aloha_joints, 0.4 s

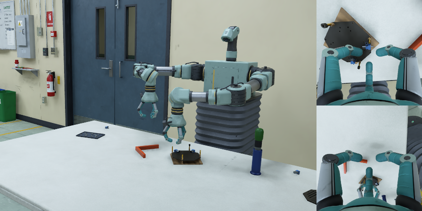R joints 91 59 -93 116 -125 107 72, 436 -302 150, -1 0 -100, -65 76 1, 36, tips 0 -26 132, 22 12 133, -22 13 133. L joints 79 0 -89 69 -134 106 -32, 534 -59 73, 0 0 -100, 38 -92 0, 36, tips 0 26 132, 23 -12 132, -23 -13 133. Torso joints 332. Base. Camera 1809 721 538, -80 -57 -18, -58 81 3
[1.386, 0.008, -1.547, 1.200, -2.344, 1.847, -0.567, 0.25, 0.000, 0.026, 0.132, 0.023, -0.012, 0.132, -0.023, -0.013, 0.133, 1.587, 1.035, -1.617, 2.021, -2.174, 1.862, 1.265, 0.25, 0.000, -0.026, 0.132, 0.022, 0.012, 0.133, -0.022, 0.013, 0.133, 0.332, 0.000, 0.000, 0.000]

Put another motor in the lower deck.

[1.453, 0.173, -1.518, 1.526, -2.333, 1.953, -0.465, 0.25, 0.000, 0.026, 0.132, 0.023, -0.013, 0.132, -0.023, -0.013, 0.132, 1.595, 1.034, -1.617, 2.023, -2.174, 1.870, 1.263, 0.25, 0.000, -0.027, 0.132, 0.022, 0.013, 0.133, -0.022, 0.013, 0.133, 0.329, 0.000, 0.000, 0.000]
